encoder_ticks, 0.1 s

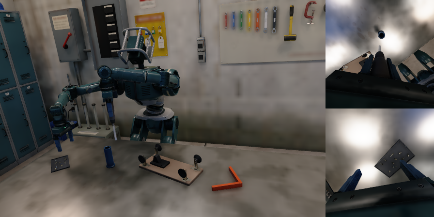R joints 90 40 -95 71 -88 86 -68, 566 -272 98, -1 0 -100, 99 17 0, 110. L joints 107 11 -85 59 -80 105 -10, 547 63 297, 1 0 -100, -86 -51 -1, 36. Torso joints 316. Base. Camera 1489 745 677, -87 -37 -32, -36 93 -10
3070,2499,972,2857,1042,3024,1272,110,3264,2177,1082,2720,1135,3246,1939,36,316,0,0,2048

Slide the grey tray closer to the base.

3056,2447,960,2742,1046,3001,1448,110,3278,2303,1062,2885,1177,3234,1980,0,317,0,0,2048
